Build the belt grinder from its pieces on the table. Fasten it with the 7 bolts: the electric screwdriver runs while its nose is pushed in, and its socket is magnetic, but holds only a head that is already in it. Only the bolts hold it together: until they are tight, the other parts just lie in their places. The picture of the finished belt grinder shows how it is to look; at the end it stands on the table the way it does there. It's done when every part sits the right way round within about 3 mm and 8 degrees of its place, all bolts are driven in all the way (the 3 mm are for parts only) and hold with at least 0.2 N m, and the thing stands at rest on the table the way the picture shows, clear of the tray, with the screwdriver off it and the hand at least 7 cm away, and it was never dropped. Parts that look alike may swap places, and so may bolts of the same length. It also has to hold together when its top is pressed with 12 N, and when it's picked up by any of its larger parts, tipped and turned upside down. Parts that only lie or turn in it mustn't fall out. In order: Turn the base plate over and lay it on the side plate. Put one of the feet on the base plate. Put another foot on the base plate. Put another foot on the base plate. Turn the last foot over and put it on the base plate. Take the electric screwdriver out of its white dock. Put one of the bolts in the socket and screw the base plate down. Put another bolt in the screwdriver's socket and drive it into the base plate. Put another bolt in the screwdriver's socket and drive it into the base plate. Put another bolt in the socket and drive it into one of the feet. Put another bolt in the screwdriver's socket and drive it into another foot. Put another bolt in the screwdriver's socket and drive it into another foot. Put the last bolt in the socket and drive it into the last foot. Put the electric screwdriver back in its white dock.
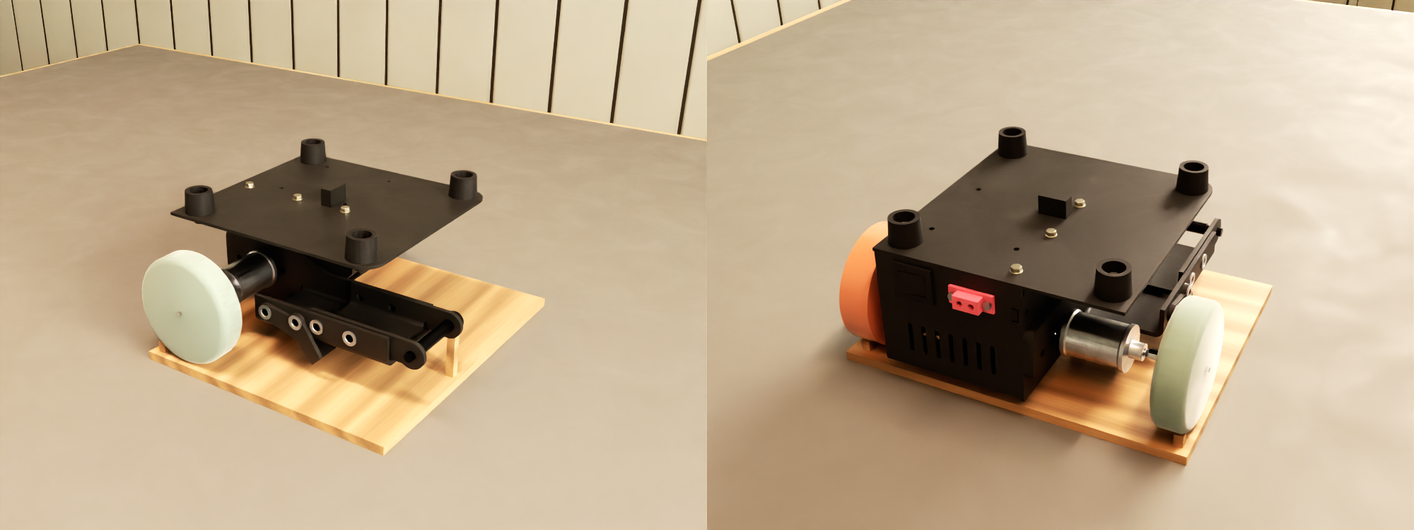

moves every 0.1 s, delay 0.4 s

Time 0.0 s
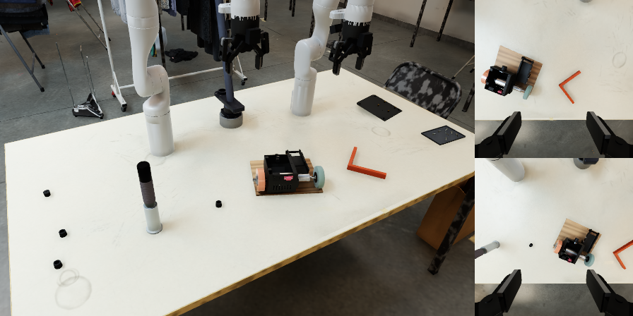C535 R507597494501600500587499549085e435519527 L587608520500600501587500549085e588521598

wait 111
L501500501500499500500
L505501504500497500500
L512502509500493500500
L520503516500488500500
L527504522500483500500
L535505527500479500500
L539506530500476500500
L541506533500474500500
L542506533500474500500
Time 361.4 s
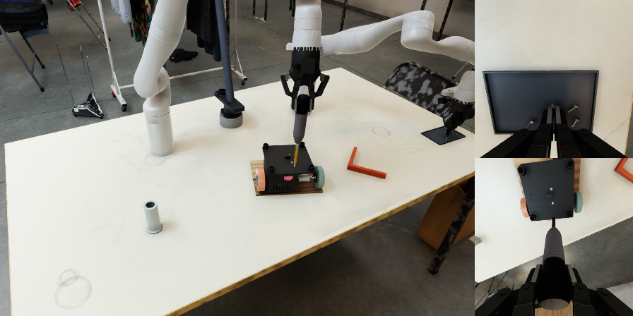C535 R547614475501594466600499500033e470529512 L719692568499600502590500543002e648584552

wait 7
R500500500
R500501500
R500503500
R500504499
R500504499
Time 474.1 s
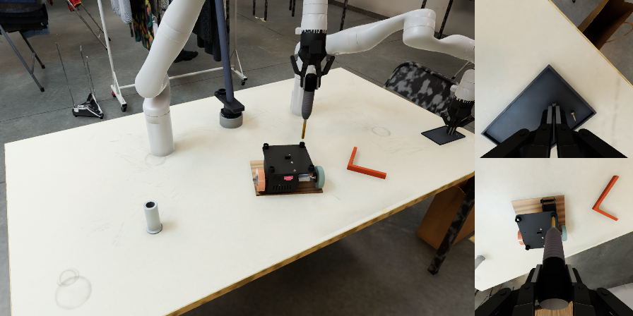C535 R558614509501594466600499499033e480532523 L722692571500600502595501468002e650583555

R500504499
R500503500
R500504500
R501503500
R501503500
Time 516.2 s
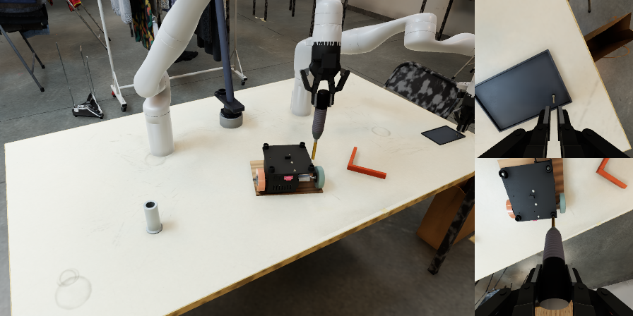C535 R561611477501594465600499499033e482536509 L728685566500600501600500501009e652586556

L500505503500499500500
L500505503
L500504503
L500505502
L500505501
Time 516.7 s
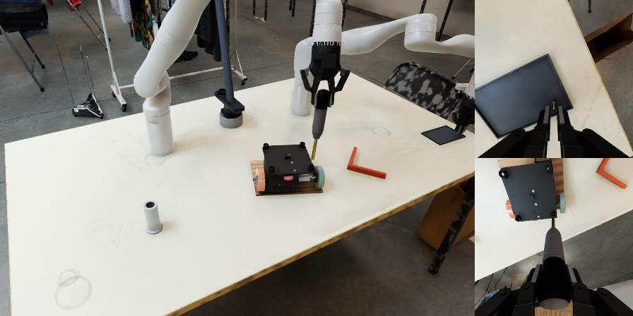C535 R561611477501594465600499499033e482536509 L728688567500600501600500501009e653587556

L500505500
L500505500
L500505500
L500505500
L500504500
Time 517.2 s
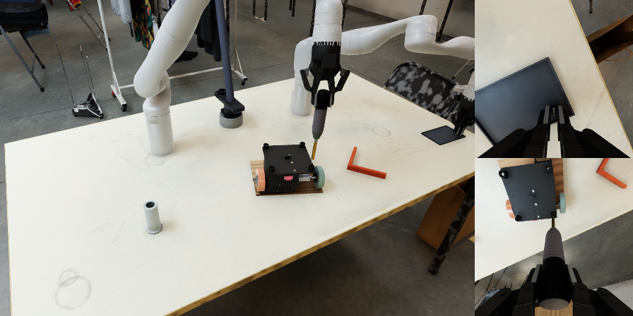C535 R561611477501594465600499499033e482536509 L728690568500600501600500502009e653588556

L500506500
L500500500
hold
hold
hold
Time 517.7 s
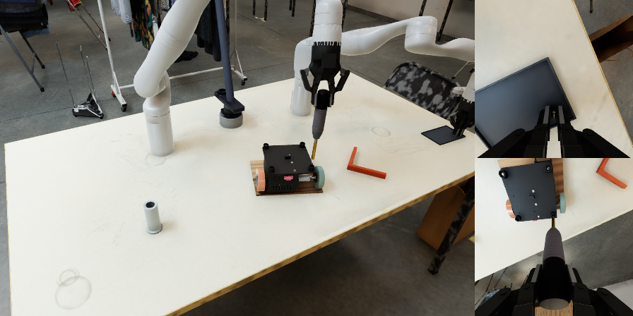C535 R561611477501594465600499499033e482536509 L728692568500600501600500502009e654589556

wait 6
L500501500500500500495
hold
L500501500500500500495
hold
hold
hold
hold
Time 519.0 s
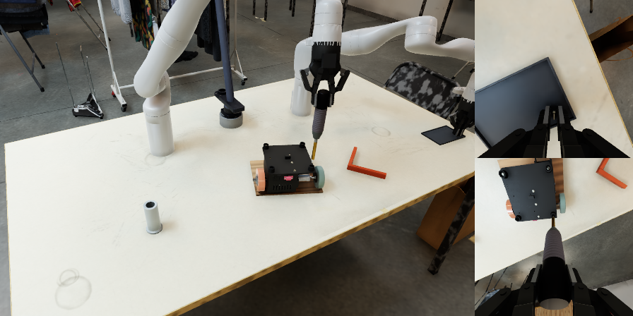C535 R561611477501594465600499499033e482536509 L728692568500600501600500502009e654589556

hold
hold
hold
hold
hold
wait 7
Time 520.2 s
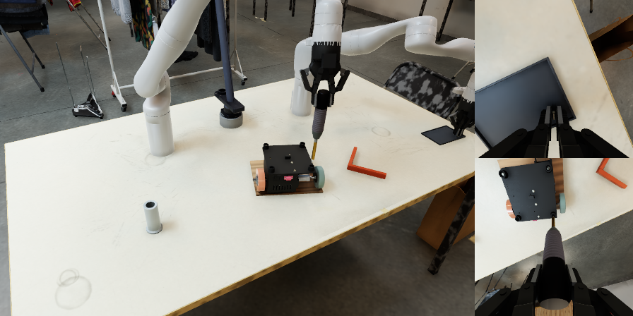C535 R561611477501594465600499499033e482536509 L728692568500600501600500502006e654589556

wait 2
L500500502
L498500505
L497500507
L497500506
L497500504500500500504
hold
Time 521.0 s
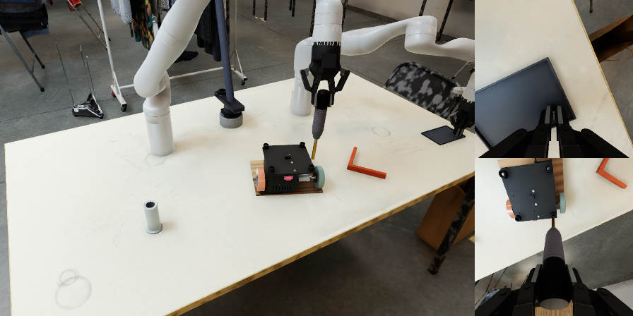C535 R561611477501594465600499499033e482536509 L728692569500600501600500502006e654589556

hold
hold
hold
hold
L500499500
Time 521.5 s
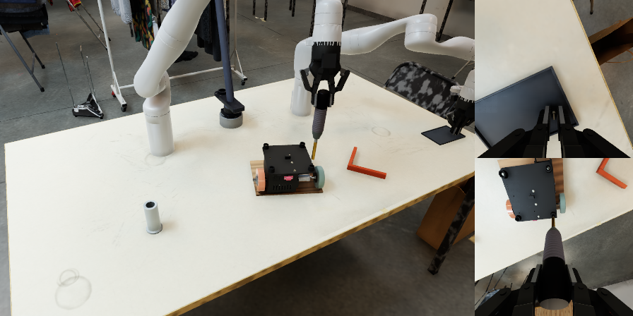C535 R561611477501594465600499499033e482536509 L727692571500600501600500502010e653587556

L500496500
L500492499
L500489496
L500489493
L500491492
L500494495
L500497497
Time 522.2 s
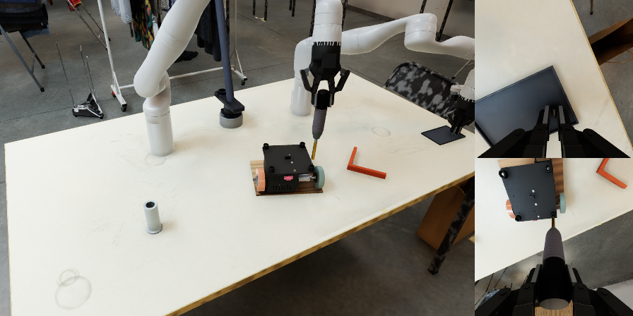C535 R561611477501594465600499499033e482536509 L727690571500600501600500502010e653586556

L500499499
hold
hold
hold
hold
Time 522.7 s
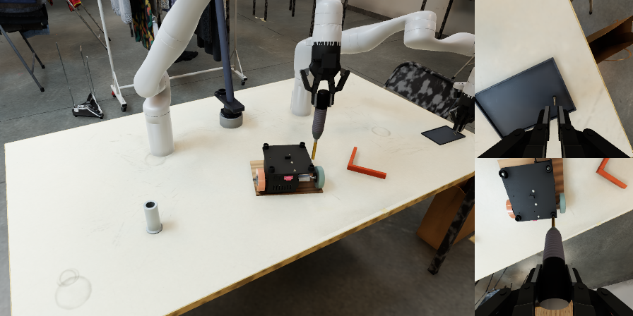C535 R561611477501594465600499499033e482536509 L727686568500600501600500502010e652585556

hold
hold
hold
hold
hold
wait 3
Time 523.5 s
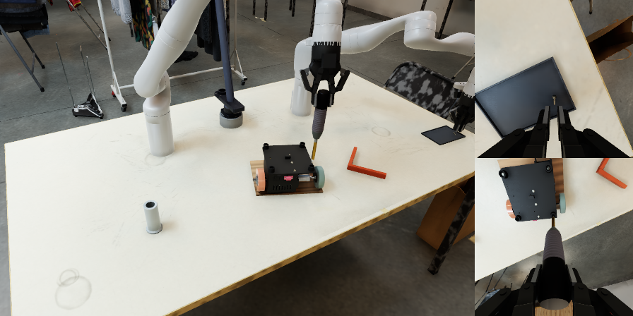C535 R561611477501594465600499499033e482536509 L727686568500600501600500502010e652585556

hold
hold
hold
hold
hold
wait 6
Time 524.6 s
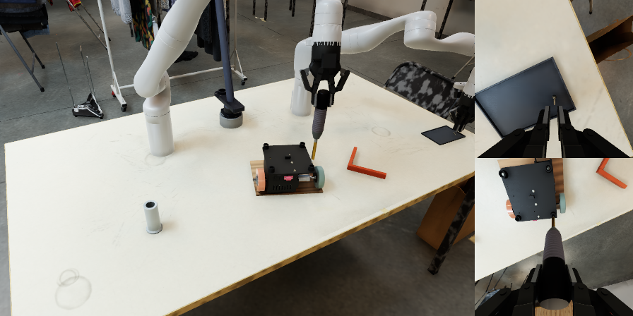C535 R561611477501594465600499499033e482536509 L727686568500600501600500502010e652585556

L500501500
L500502500
L500503500500499500500
L500504500
L500505500500499500500
L501505500500499500500
L501505500
L501504500500499500500
L500504500
L500504500
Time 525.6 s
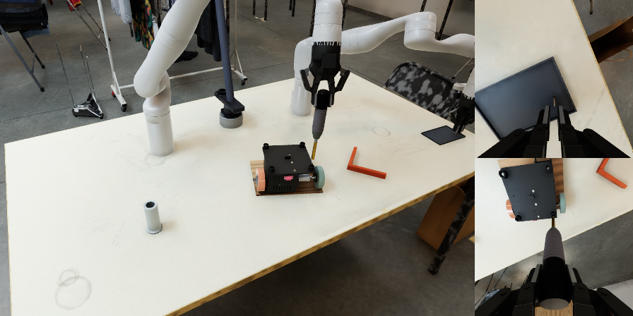C535 R561611477501594465600499499033e482536509 L727688568500600501600500503010e652586556

L500504500
L500505500
L500505500
L500505500
L500505500
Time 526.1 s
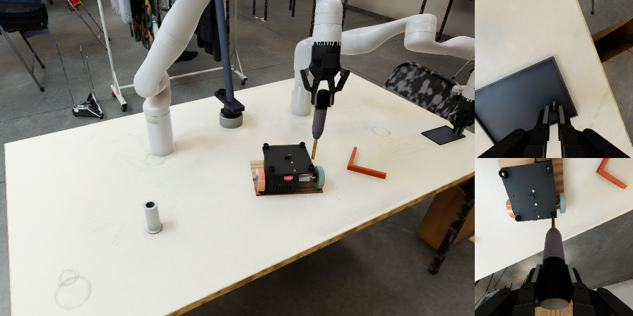C535 R561611477501594465600499499033e482536509 L727691568500600501600500505010e653587556

L500500500
hold
hold
hold
hold
hold
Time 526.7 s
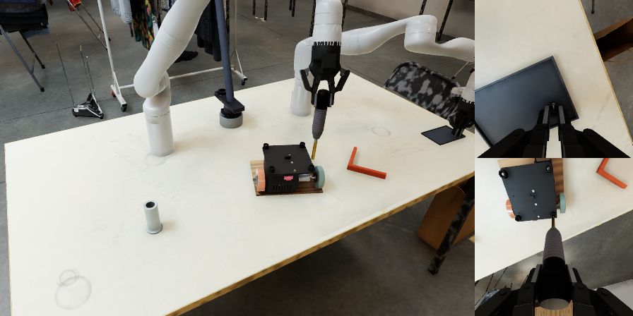C535 R561611477501594465600499499033e482536509 L727692568500600501600500505010e653588556

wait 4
L500501500500500500495
L500501500500500500495
L500501500500500500491
hold
hold
hold
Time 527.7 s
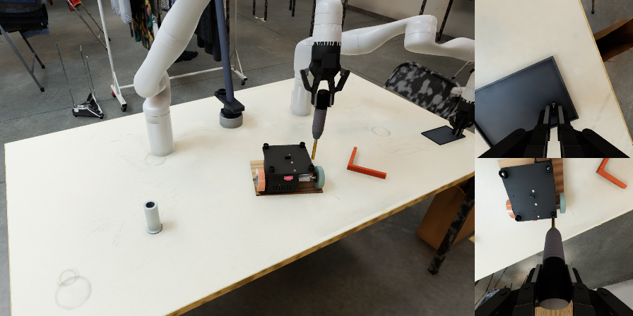C535 R561611477501594465600499499033e482536509 L727692568500600501600500505002e653588556

hold
hold
hold
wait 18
R500500500
R500502500
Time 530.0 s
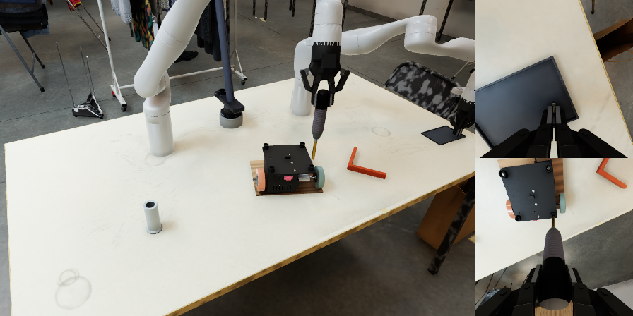C535 R561611477501594465600499499033e482536509 L727692568500600501600500505002e653588556

R500503500
R500504500
R500504500
R500504500
R500503500
R500504500
R500504500
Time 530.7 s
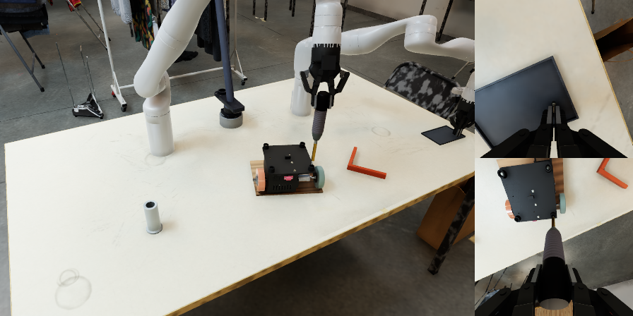C535 R561613477501594465600499499033e482536509 L727692568500600501600500505002e653588556

R500504500
R500504500
R500504500
R500504500
R500499500 L500500500
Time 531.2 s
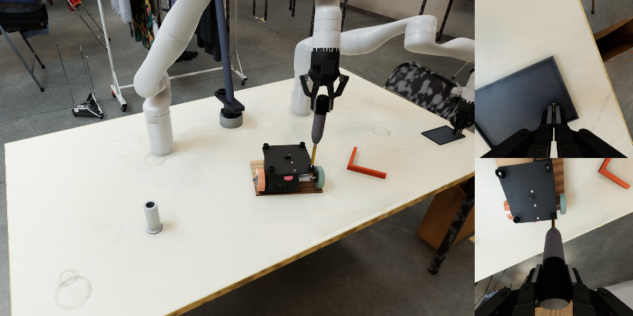C535 R561616477501594465600499499033e482536509 L727692568500600501600500505002e653588556

hold
hold
hold
hold
hold
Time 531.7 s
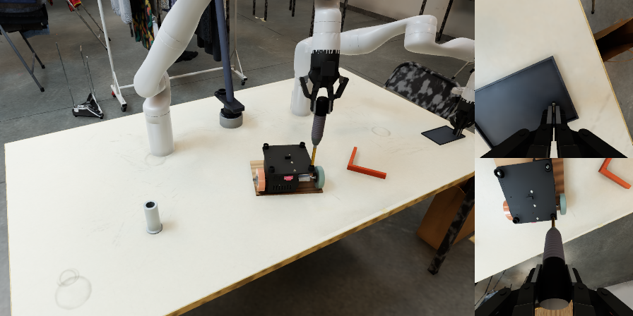C535 R561616477501594465600499499033e482536509 L727692568500600501600500505002e653588556

hold
hold
hold
hold
hold
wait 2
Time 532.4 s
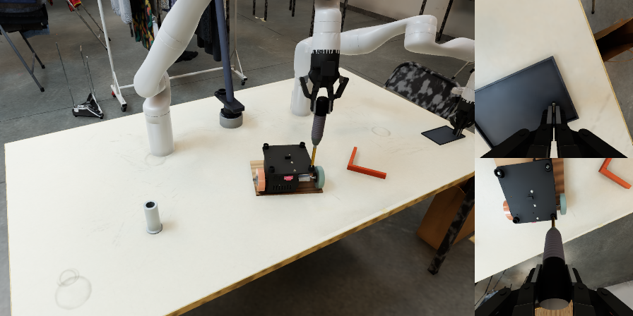C535 R561616477501594465600499499033e482536509 L727692568500600501600500505002e653588556

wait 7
R500500500
R500502500
R500504500
R500505500
R500504500
R500504500
R500499500
hold
hold
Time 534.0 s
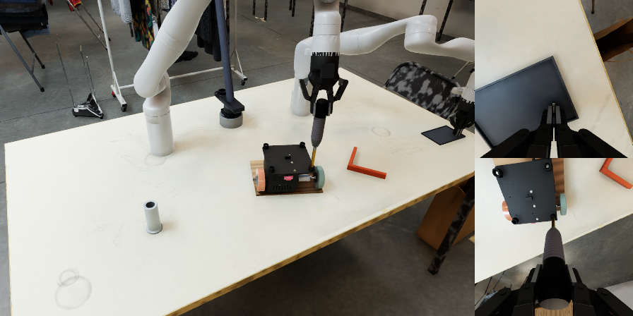C535 R561618476501594465600499499033e482536508 L727692568500600501600500505002e653588556

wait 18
R501500500
R502501500
R502502501
R500502502
R499502502
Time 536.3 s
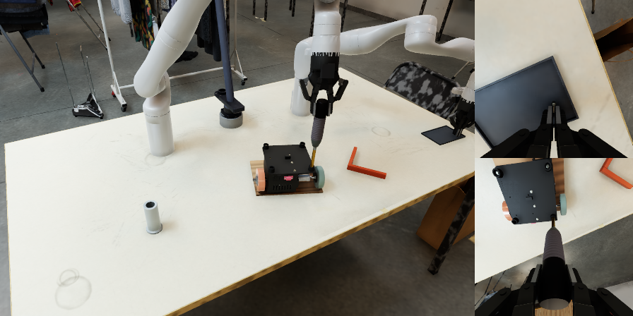C535 R561618476501594465600499499033e483536508 L727692568500600501600500505002e653588556

R498502502
R498501500
R498501499
R498501497
R500501498
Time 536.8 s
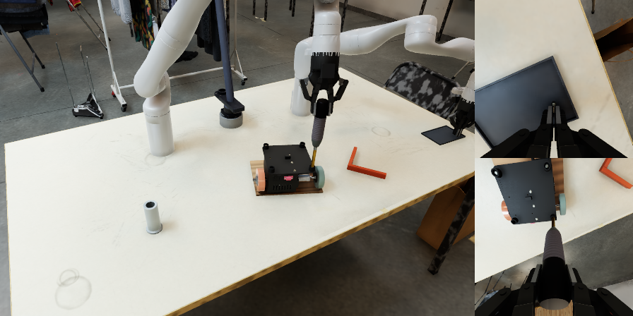C535 R561618477501593464600498499033e483536509 L727692568500600501600500505002e653588556

R502500498
R503500500
R502500502
R501500503
R500500503
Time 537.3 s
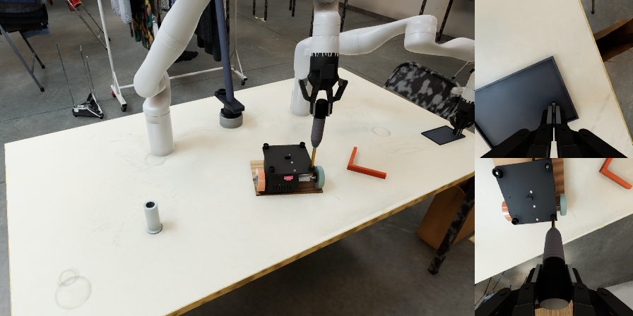C535 R561619476501594466600498499033e482536508 L727692568500600501600500505002e653588556

R498500502
R497500500
R497500498
R498500496
R501501496
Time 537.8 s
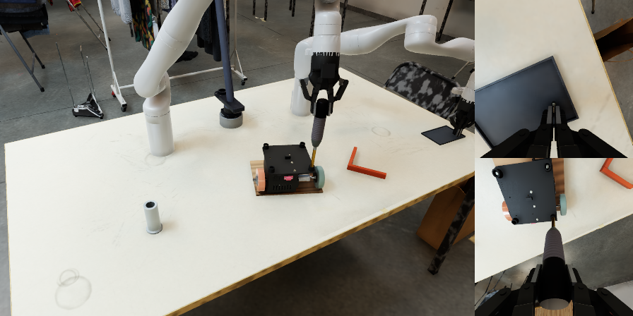C535 R561618477501593464600499499033e483537509 L727692568500600501600500505002e653588556

R504501497
R504501499
R503501502
R501500503
R499500503
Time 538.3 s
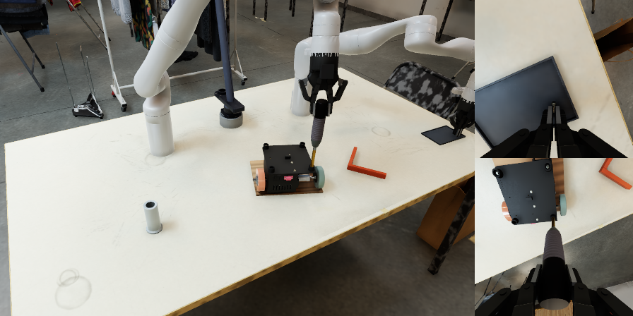C535 R561618476501594466600499499033e483537508 L727692568500600501600500505002e653588556

hold
R499500499
hold
hold
hold
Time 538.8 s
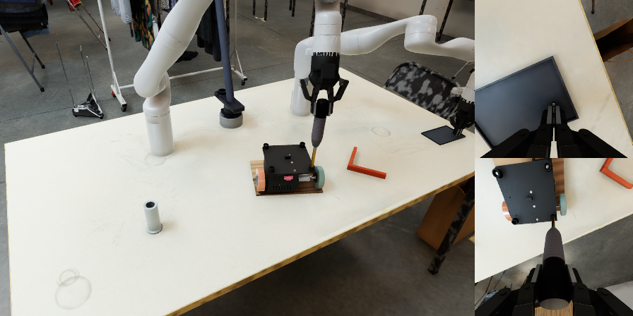C535 R561618477501593465600499499033e483536509 L727692568500600501600500505002e653588556

hold
hold
hold
hold
hold
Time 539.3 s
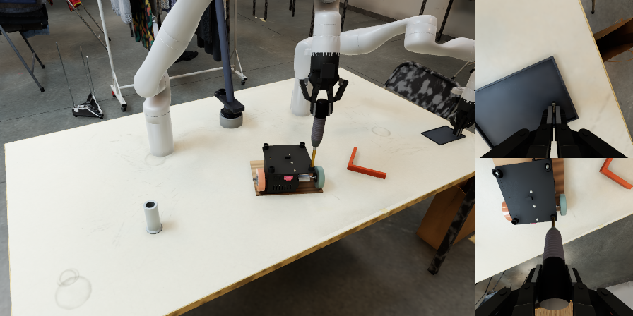C535 R561618477501594465600499499033e483536508 L727692568500600501600500505002e653588556

hold
hold
hold
hold
hold
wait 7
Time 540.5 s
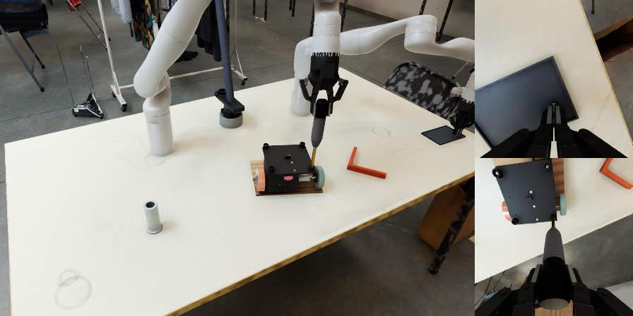C535 R561618477501594465600499499033e483536508 L727692568500600501600500505002e653588556

R500501500
R500503500
R500506500
R500507500
hold
R500506500
hold
R500506500
R500506500
hold
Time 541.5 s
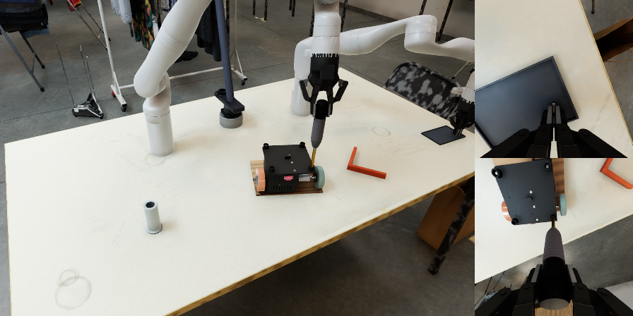C535 R561619477501594465600499499033e483536508 L727692568500600501600500505002e653588556

R500506500
hold
R500506500
hold
R500506500
